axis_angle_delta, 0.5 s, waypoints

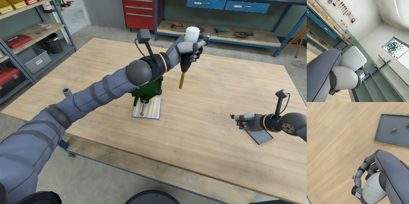R 517 -300 112, 29 83 -47, 47 -55 -69, 0, tips 18 38 106, 19 51 108, 7 45 63, -10 43 56, -22 42 51. L 516 -112 441, -7 -99 8, -99 6 -16, 0, tips 36 -63 103, 19 -34 73, 5 -33 73, -9 -28 69, -21 -28 68. Base. Head 7 50. Camera 127 8 637, 64 8 -77, 12 -99 0

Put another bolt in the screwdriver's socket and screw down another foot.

right position: 0.3 5.5 1.8; rotation: 0.56 -0.44 0.70 21.6; thumb: 0.2 1.4 -0.8; index: 0.3 -1.4 -1.1; middle: 0.0 -0.1 0.1; ring: 0.0 0.0 0.0; little: 0.1 -0.1 0.1
left position: -0.1 0.1 0.1; rotation: 0.99 -0.10 0.03 0.5; thumb: -0.2 -1.0 -0.7; index: 0.2 -1.0 -2.0; middle: 0.0 -1.1 -2.0; ring: -0.1 -1.4 -1.9; little: -0.1 -1.3 -2.1
base: 0.0 0.0 0.0
